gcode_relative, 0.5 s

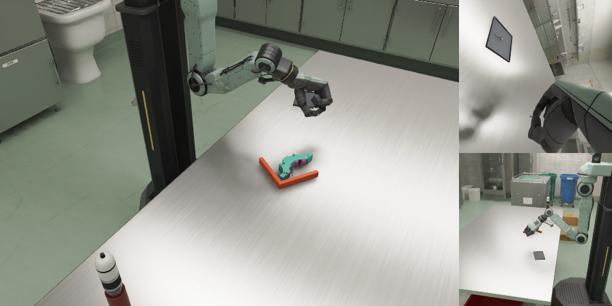R 512 -39 835, 49 -29 -82, 56 83 4, 0, tips 22 48 129, 25 63 131, 8 52 86, -13 49 77. Base. Camera 694 -1130 1542, -33 71 -63, 91 41 -1

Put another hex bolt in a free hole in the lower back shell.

G91 G1 X-5.4 Y-92.8 Z0.0 A-8.6 B-12.2 C12.9 S0.0
